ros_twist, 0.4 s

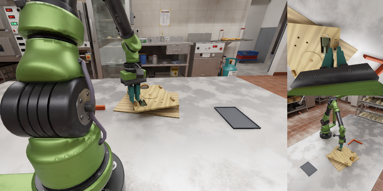R 345 -96 58, 0 0 -100, -47 88 0, 15. Camera -174 -122 314, 90 -2 -43, -3 -100 -1

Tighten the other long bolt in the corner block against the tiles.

twist: {linear: {x: -0.006, y: 0.006, z: 0.000}, angular: {x: 0.00, y: 0.00, z: 1.47}}
gripper: {position: 0.013}
